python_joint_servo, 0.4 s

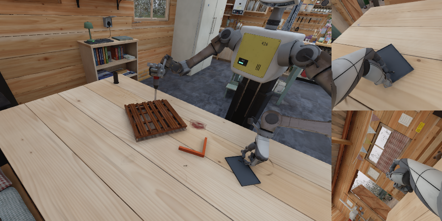R joints 28 34 -16 102 118 -21 23, 693 -103 350, 0 97 23, 97 -5 22, 0, tips 25 84 119, 26 83 97, 6 36 63, -12 33 60. L joints 16 66 -59 130 14 -80 139, 475 327 17, 16 -34 -93, -50 -84 21, 0, tips 18 -41 122, 19 -61 124, 7 -47 80, -11 -43 71. Torso joints 729. Base. Camera 1104 475 605, -50 -65 -57, -83 55 9
right.servo_j([0.495, 0.601, -0.272, 1.788, 2.059, -0.358, 0.395])
right.gripper.move(0.000)
right.move_thumb(0.025, 0.084, 0.119)
right.move_index(0.026, 0.083, 0.097)
right.move_middle(0.006, 0.036, 0.063)
right.move_ring(-0.012, 0.033, 0.060)
left.servo_j([0.274, 1.156, -1.023, 2.274, 0.252, -1.402, 2.420])
left.gripper.move(0.000)
left.move_thumb(0.018, -0.041, 0.122)
left.move_index(0.019, -0.061, 0.124)
left.move_middle(0.007, -0.047, 0.080)
left.move_ring(-0.011, -0.043, 0.071)
torso.move(0.729)
base.move(0.000, 0.000, 0.000)

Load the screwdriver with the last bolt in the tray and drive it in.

right.servo_j([0.498, 0.606, -0.277, 1.790, 2.057, -0.355, 0.399])
right.move_thumb(0.028, 0.096, 0.109)
right.move_index(0.025, 0.077, 0.096)
right.move_middle(0.006, 0.039, 0.060)
right.move_ring(-0.013, 0.035, 0.057)
left.servo_j([0.281, 1.250, -1.038, 2.248, 0.275, -1.157, 2.193])
